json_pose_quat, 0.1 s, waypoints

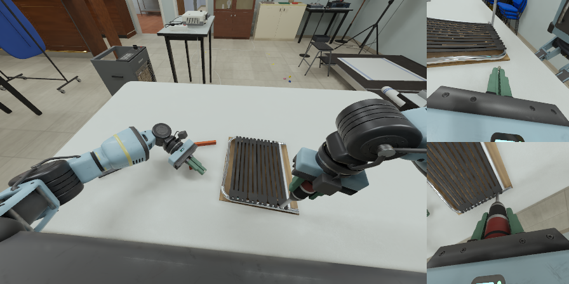R 357 -208 173, -4 2 -100, -34 -94 0, 37. L 459 71 47, -45 -80 -40, -87 49 0, 2. Base. Head 5 50. Camera 197 7 529, 65 5 -76, 8 -100 0
{"right": {"position": [0.357, -0.208, 0.173], "rotation": [0.005, -0.985, 0.171, 0.021], "gripper": 0.037}, "left": {"position": [0.459, 0.071, 0.047], "rotation": [0.474, 0.423, -0.722, 0.275], "gripper": 0.002}, "base": [0.000, 0.000, 0.000], "head": [0.085, 0.867]}

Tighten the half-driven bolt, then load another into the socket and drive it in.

{"right": {"position": [0.357, -0.209, 0.171], "gripper": 0.025}, "left": {"position": [0.459, 0.072, 0.047], "rotation": [0.472, 0.423, -0.722, 0.277], "gripper": 0.000}, "head": [0.070, 0.865]}
